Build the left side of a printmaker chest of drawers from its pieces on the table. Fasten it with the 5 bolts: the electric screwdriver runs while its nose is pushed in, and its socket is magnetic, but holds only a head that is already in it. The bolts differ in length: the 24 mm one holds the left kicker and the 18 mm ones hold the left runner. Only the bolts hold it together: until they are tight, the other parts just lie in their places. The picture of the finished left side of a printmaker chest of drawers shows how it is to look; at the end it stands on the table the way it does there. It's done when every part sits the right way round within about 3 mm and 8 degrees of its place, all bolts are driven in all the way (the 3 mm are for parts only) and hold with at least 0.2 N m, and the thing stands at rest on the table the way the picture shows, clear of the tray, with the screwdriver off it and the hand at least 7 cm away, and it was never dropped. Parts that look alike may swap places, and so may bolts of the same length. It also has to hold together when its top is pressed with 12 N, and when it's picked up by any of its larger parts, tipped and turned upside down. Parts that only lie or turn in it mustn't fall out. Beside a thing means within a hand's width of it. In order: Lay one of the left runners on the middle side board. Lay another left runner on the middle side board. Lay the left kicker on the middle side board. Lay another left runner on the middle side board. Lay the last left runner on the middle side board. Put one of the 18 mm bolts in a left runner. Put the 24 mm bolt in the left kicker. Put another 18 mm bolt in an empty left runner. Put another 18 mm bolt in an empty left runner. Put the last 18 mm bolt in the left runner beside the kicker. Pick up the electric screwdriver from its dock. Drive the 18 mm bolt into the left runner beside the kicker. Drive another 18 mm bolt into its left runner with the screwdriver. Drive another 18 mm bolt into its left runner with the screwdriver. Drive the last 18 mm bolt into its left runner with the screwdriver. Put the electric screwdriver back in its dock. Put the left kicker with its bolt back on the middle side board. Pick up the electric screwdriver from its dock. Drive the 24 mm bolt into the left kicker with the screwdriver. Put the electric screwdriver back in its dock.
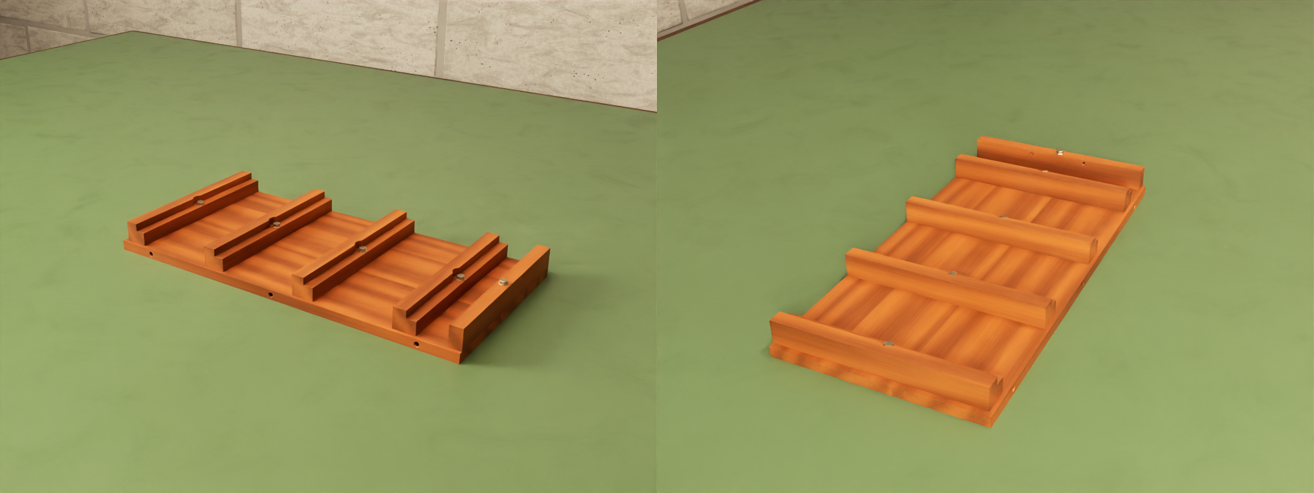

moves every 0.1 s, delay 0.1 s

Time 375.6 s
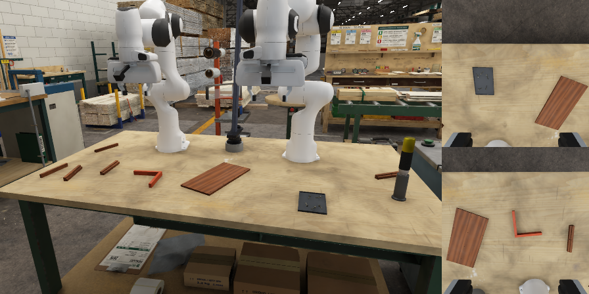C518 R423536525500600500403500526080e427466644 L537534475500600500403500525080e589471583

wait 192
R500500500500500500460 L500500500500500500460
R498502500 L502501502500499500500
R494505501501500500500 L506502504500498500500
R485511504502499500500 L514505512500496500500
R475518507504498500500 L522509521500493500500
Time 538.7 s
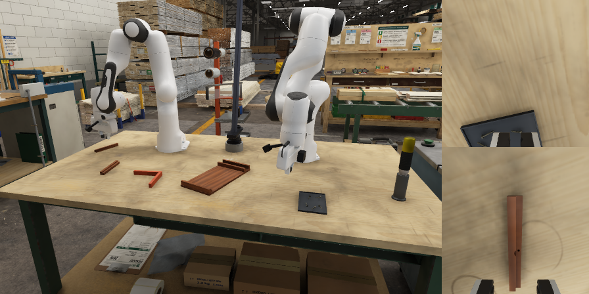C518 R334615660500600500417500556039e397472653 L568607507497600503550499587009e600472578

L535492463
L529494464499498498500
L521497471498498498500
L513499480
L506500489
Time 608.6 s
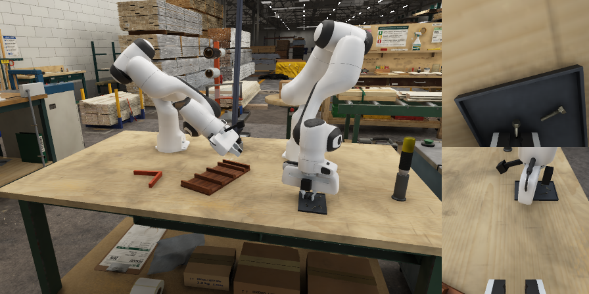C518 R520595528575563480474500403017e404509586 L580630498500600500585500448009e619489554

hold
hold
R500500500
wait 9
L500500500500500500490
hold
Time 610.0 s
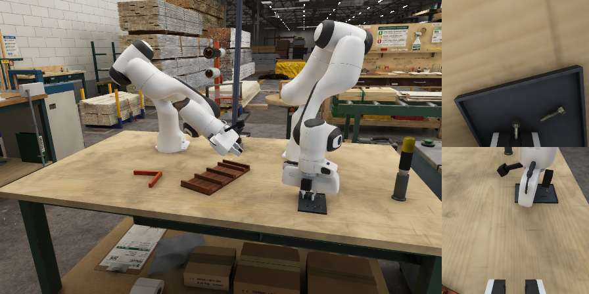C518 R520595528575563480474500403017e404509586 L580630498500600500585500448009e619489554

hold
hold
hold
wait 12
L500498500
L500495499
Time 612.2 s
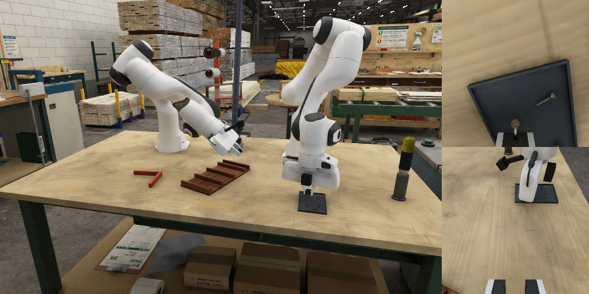C518 R520595528575563480474500403017e404509586 L580623498499600500586500450002e619484560

L483483509503482507500
L476486511505475510500
L471489513507471512500
L469490515508470512500
L470491517510470511500
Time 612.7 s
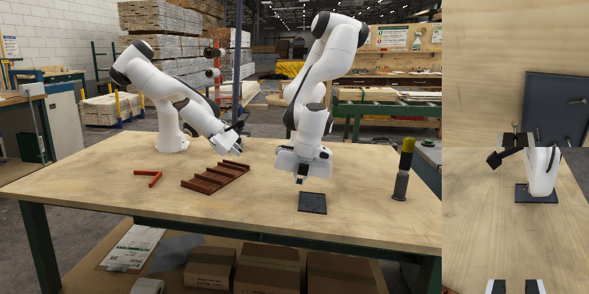C518 R520595528575563480474500403017e404509586 L568615504483598505598518489002e619480566

L470491517512470511500
L470492518513470511500
L470492517514471511500
L470492516515471510500
L469493516517472510500
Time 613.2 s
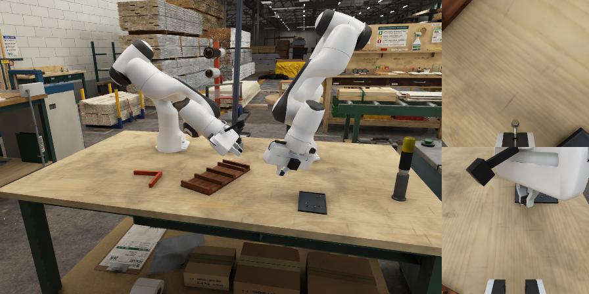C518 R520595528575563480474500403017e404509586 L553610513460591511582531548002e625482566

L469494516519473510500
L469495516520474510500
L469494517521475509500
L472494515520478508500
L476494512518481507500
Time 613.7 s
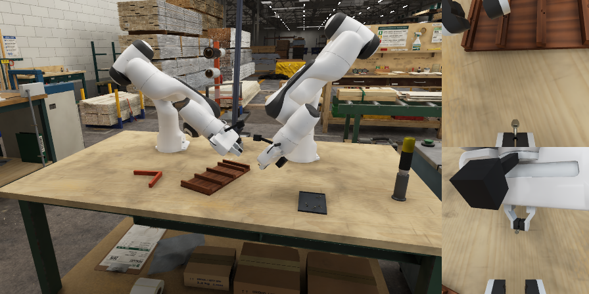C518 R520595528575563480474500403017e404509586 L536607522439578516543514589002e632489561

L483496509514487505500
L490498506508492503500
L496499502
L499499501501499501500
hold
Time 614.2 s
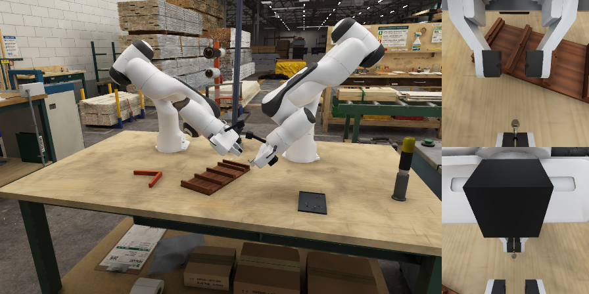C518 R520595528575563480474500403017e404509586 L530605525432571517525500597002e635493558

hold
hold
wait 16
R502501500
R504503499
R508507498500499501500
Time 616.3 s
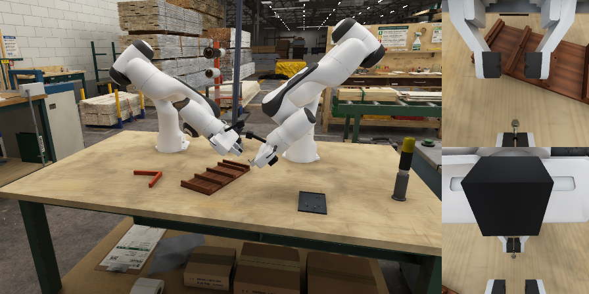C518 R520595528575563480474500403017e405509585 L530605525431570518525500597002e635493558

R512510497
R514510498501499501500
R512509498501500501500
R510507498500500501500
R508506499
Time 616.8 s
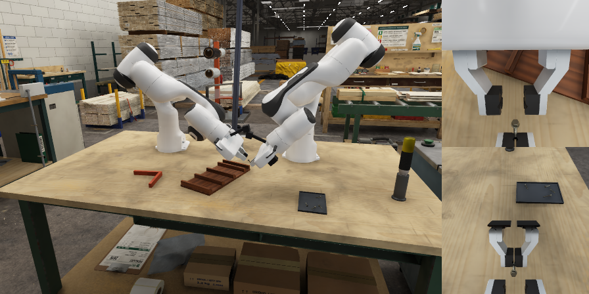C518 R526600526574564482476500403017e411512582 L530605525431570518525500597002e635493558

R504504499
R503502500
R502501500
hold
hold
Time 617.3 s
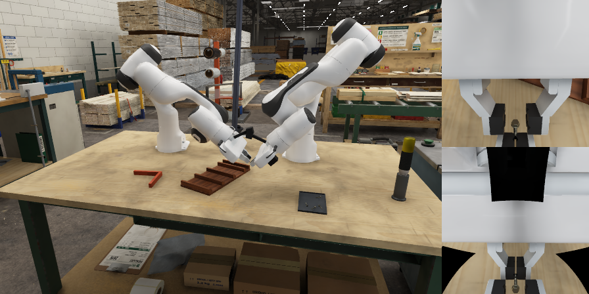C518 R528601526574565481475500403017e413513581 L530605525431570518525500597002e635493558

R500500500500500500482
hold
hold
hold
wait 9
L500500500500500500514
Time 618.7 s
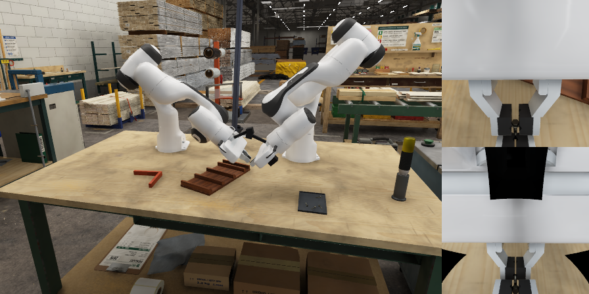C518 R528601526574565481475500403006e413513581 L530605525431570518525500597002e635493558

L500500500500500500510
hold
hold
hold
hold
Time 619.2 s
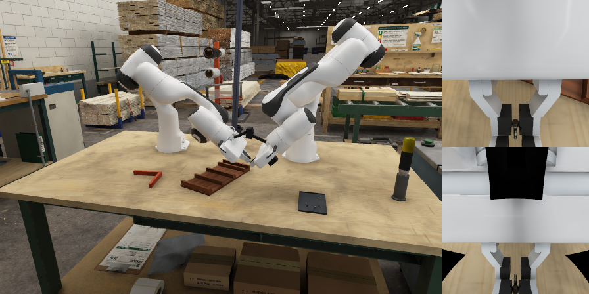C518 R528601526574565481475500403006e413513581 L530605525431570518525500597012e635493558

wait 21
L502500499
L504501499
L509502497
L514503496500500500503
R497501500500500501500 L519503493502498498500
R493502499501501503500 L522504492504496496500
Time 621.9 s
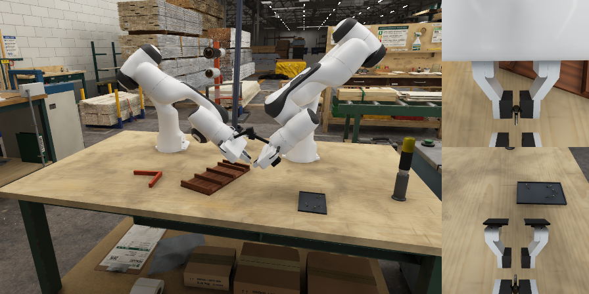C518 R528601526574565481475500403006e413513582 L535606524431571518525500597014e637493560

R483504498503502506500 L524504489507490492495e485482512
R471507498505503510500 L525505485511484487500
R458509497506504514500 L524505481514479483500
R450511497507505517500 L524506479515475481500
R446512496507506518500 L523506478514473481500
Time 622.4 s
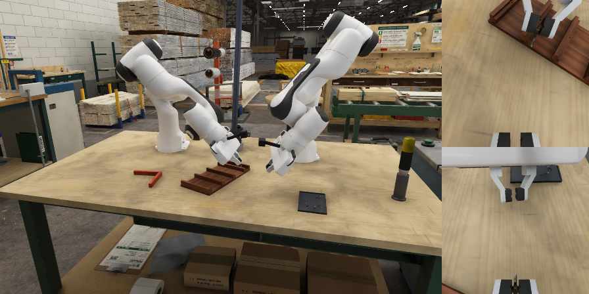C518 R516604525564575483471503404006e413504586 L546609517441579516501482598009e627484565

R447514496506506518500 L523505477512472481500
R450515497506506518500 L524504477510470481500
R451514497506506519500 L524504478509470481500
R455514497505506518500 L524505478508470482500
R461514496504506515500 L525505478506469482500
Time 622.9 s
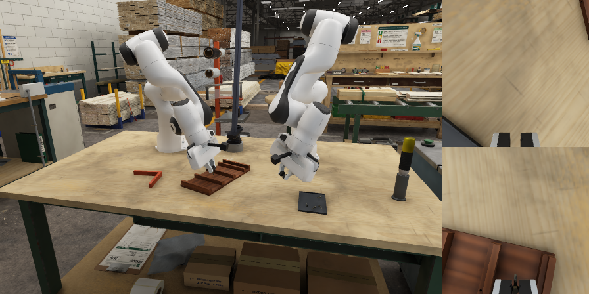C518 R487612524533594488458502409006e420490597 L560612504466594509438470573009e605477568

R471516497503504511500 L525507478504468483500
R483516498501502507500 L524509478502468483500
R493514500 L523510480501470484500
R499508500 L520509482499473486500
R500503499500500501500 L516508486498479490500
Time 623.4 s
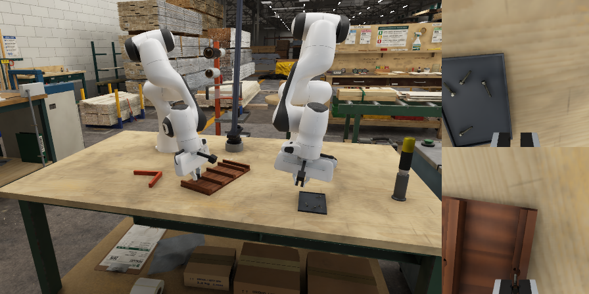C518 R476620523519598490453500411006e424491595 L572615492492600503403491524009e597479564

L509508492499487493500
L505506496499494496500
hold
hold
hold
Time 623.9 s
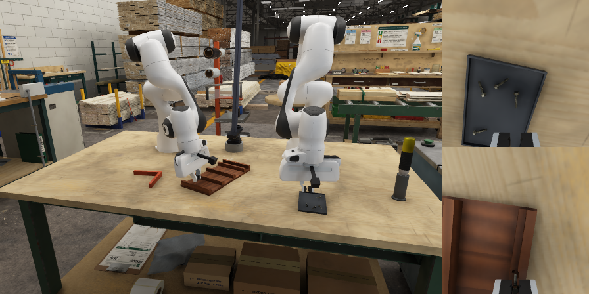C518 R476620523518598490453499412006e424491595 L576618489500600500400500506009e595481562

hold
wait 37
R500501500499500501500
R500502500498500501500
R501504501498500501500
R500504501498500501500
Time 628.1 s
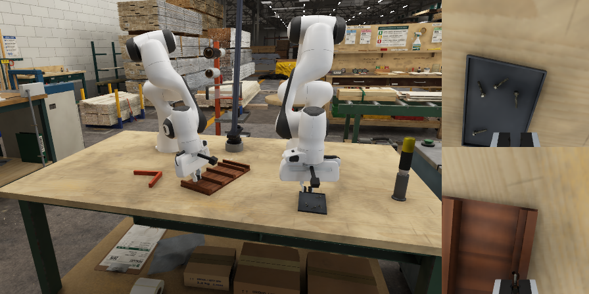C518 R476621523517598488454497411006e426491595 L576618489500600500400500507009e595481562

R500503501499500501500
R499502500
hold
hold
R500501500
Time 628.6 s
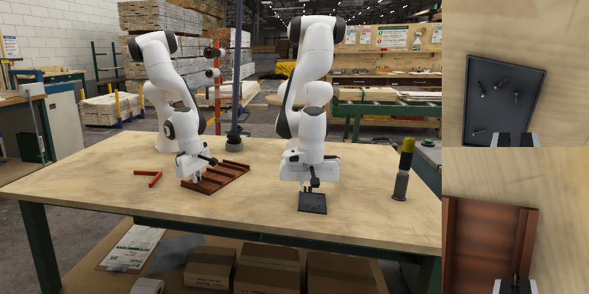C518 R476622523516598487453496412006e427491595 L576618489500600500400500507009e595481562

R500502500
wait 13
R500501501
R499501501
R499502501
R499501501
hold
hold
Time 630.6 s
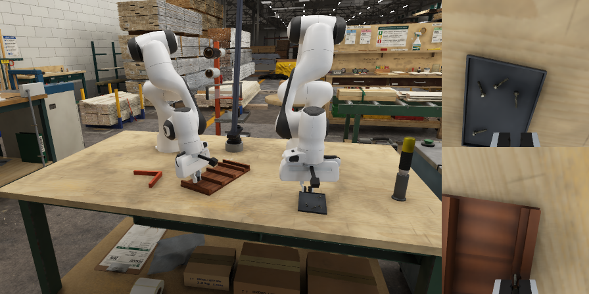C518 R476622523517598487453496412006e427491595 L576618489500600500400500507009e595481562

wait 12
R500502500
hold
R499502499
hold
hold
hold
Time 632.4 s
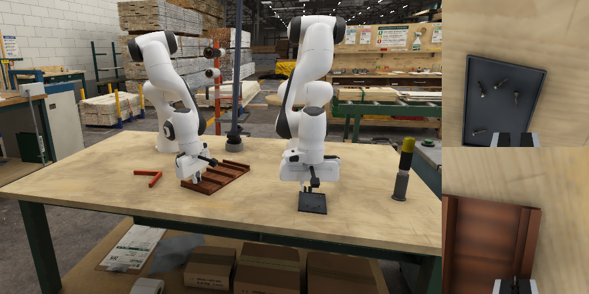C518 R476623523517598487454496412006e427492594 L576618489500600500400500507009e595481562

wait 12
R500500500
hold
hold
R500501500500500500515
R500501500500500500508
hold
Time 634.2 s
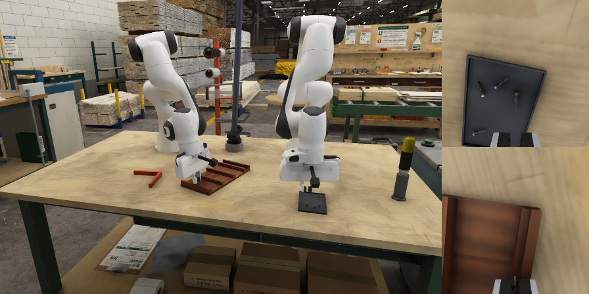C518 R476623523517598487453496412006e427492594 L576618489500600500400500507009e595481562

hold
hold
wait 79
R500499500 L500501500
R500496500 L500504500
R501492500 L500508500
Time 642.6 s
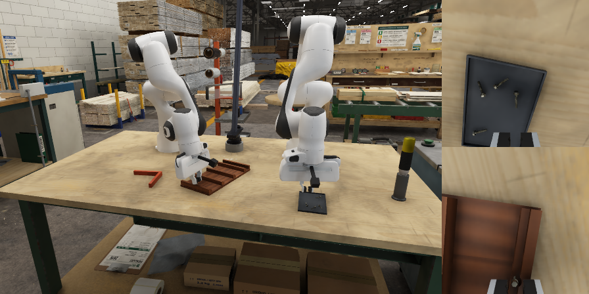C518 R476623523517598487453496412014e427492595 L576618489500600500400500507009e595481561

R503487500500500499500 L499514500
R508483500499499497504 L499518499
R517479501498497493500 L499519499
R527479503498495488500 L500515499
R536479504497494484500 L500512501
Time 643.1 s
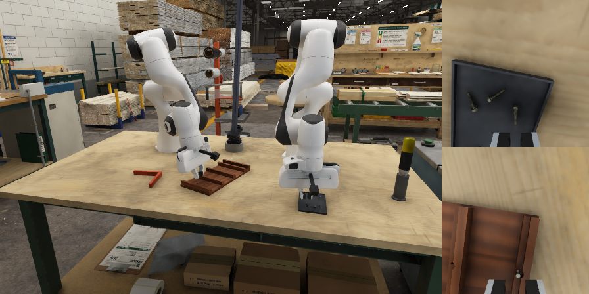C518 R481615524524596485456497410018e423489598 L576626489500600500400500507009e594486555

R543480506496493482500 L500508501
R546479507495493481500 L500505501
R545479506494494480500 L500503500
R545478505494494480500
R544478504493494480500 L500502500
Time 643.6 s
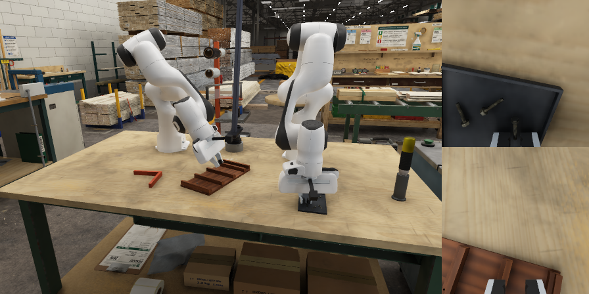C518 R503604527554582482466502406018e411497592 L576630489500600500400500507009e593488554

R540478503493495482500
R532482503495496485500
R521487502497497489500 L500499500
R511494501498498493500
hold
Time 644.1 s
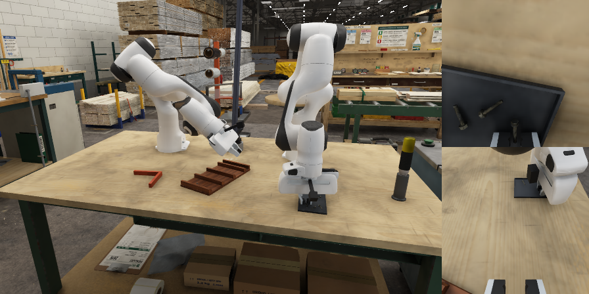C518 R520595528574564480474500403018e405508586 L576630489500600500400500507009e593488553

hold
R500500500
hold
hold
hold
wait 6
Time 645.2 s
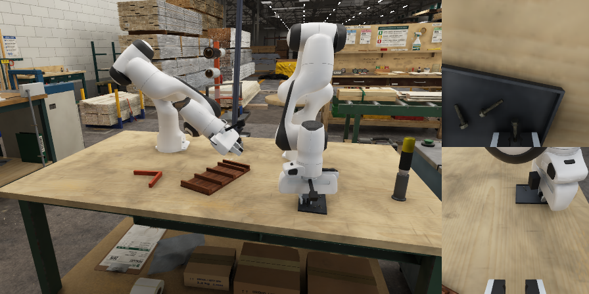C518 R520594528575563480474500403018e404509586 L576630489500600500400500507009e593488553

hold
hold
hold
L500500500500500500491
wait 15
L500498500
L500494500
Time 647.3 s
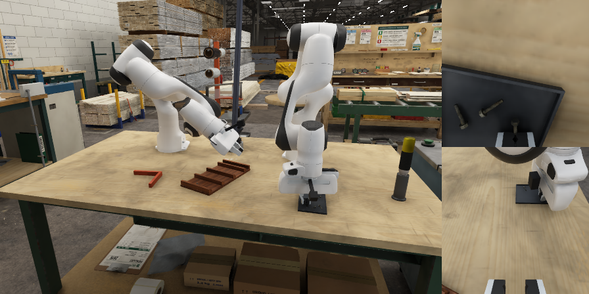C518 R520594528575563480474500403018e404509586 L576630489500600500400500507002e593488553

L500488499
L500483500
L498479502501503501500
L496479506501506502500
L489481510501513506500
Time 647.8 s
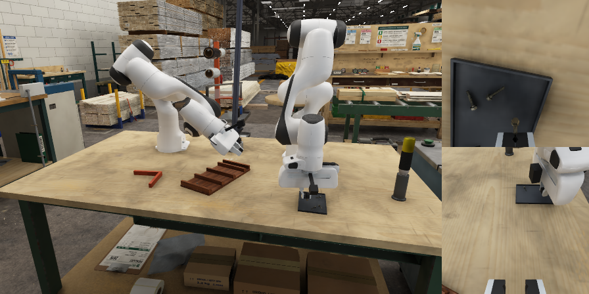C518 R520594528575563480474500403018e404509586 L575623489499600500400499508002e594484558

L481484514501521510500
L475487518501528513500
L471489521500531515500
L468491522498533517500
L467491522496533517500
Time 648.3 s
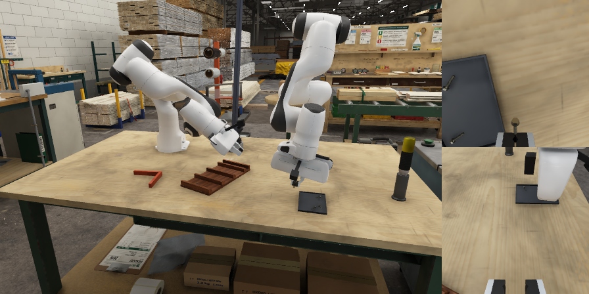C518 R520594528575563480474500403018e404509586 L563614499480598505417480552002e602478566

L468491522494532518500e524501502
L468491523492531519500
L469492524491531519500
L468492524489530519500
L468492524487529520500
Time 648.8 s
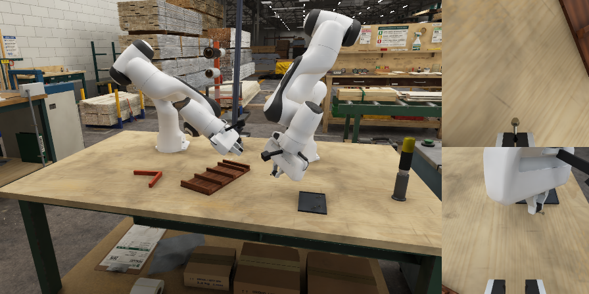C518 R520594528575563480474500403018e404509586 L548610510457590511464472589002e613479566

R500500500 L469492524486528521500
L471493523486525520500
L473494520487521518500
L480496515490515513500
L488498510494509508500
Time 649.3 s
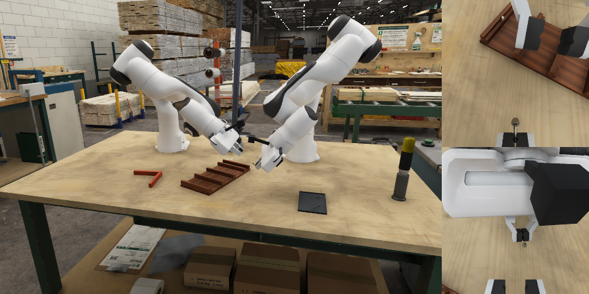C518 R520594528575563480474500403018e404509586 L532606523434573517520495598002e636494558

hold
L499499501499501501500
hold
hold
hold
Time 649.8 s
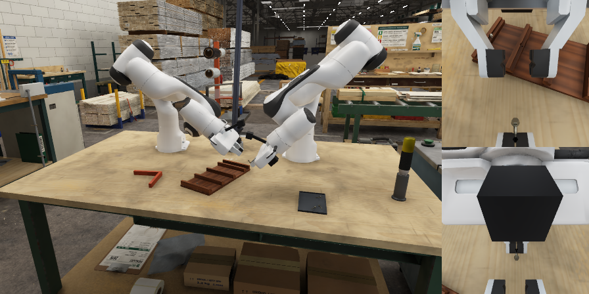C518 R520594528575563480474500403018e404509586 L530606525432571518526500597002e637495557

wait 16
R502502499
R505505499
R509509498500500499500
R512511496499500498500
R513512496
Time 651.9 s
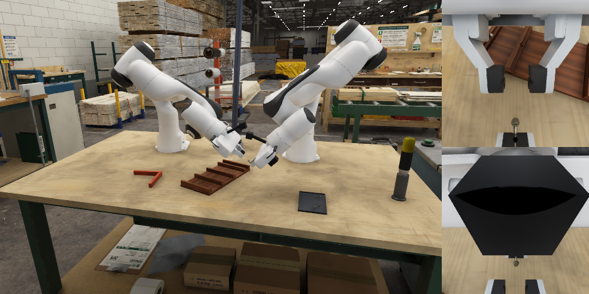C518 R524598527576562480475500403018e407512583 L530606525432571518526500597002e637495557

R511511496499499499500
R508509497
R506507498
R505504499
R503502499
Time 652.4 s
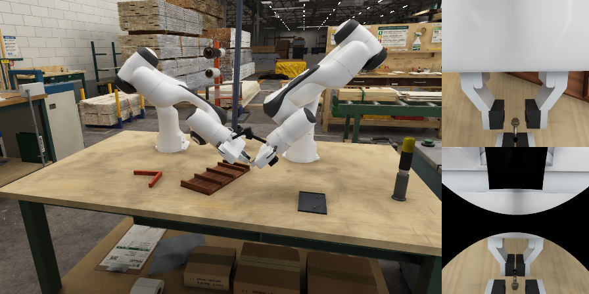C518 R528602525577561480476500403018e411517580 L530606525432571518525500597002e637495557

hold
hold
R500500500500500500482
hold
hold
hold
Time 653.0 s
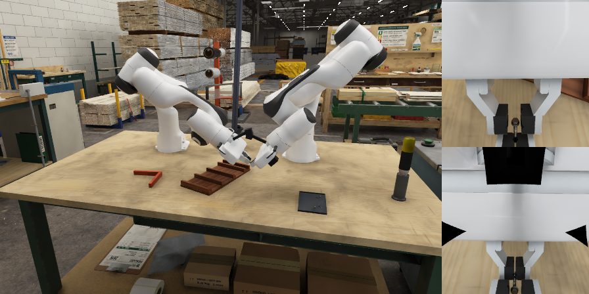C518 R528602525577561480476500403006e411517580 L530606525432571518525500597002e637495557

R500500500
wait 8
L500500500500500500514
L500500500500500500510
hold
hold
hold
